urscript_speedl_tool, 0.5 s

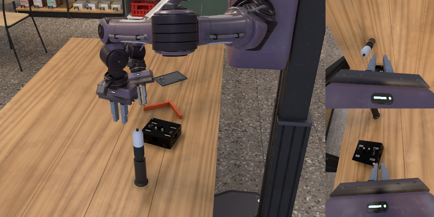R -101 785 1298, 13 77 -63, -97 21 6, 8. L -148 643 967, 0 100 0, -90 0 43, 20. Base. Camera 896, -1 53 85, 100 3 0

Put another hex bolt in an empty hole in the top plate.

speedl(in_tool([0.081, 0.015, 0.116, 0.05, 0.09, -0.63]), a=5) # right
rq_move(255) # right
speedl(in_tool([0.001, 0.000, 0.000, 0.00, 0.00, 0.00]), a=5) # left
rq_move(210) # left
set_base([0.000, 0.000, 0.000])
